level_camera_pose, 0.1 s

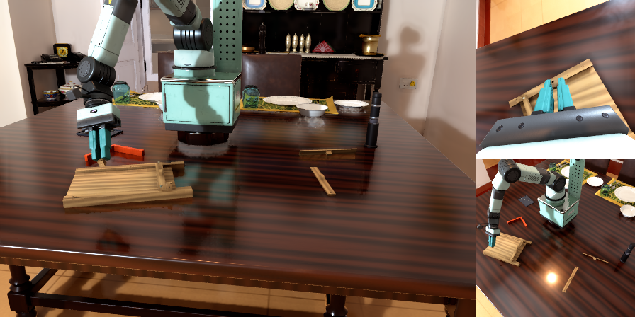R -331 316 921, 16 81 -57, -97 22 5, 13. Camera 429, 0 33 94, 100 -1 0
R417579480516581443403522505013

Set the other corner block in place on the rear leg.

R406585475518573434402510484000
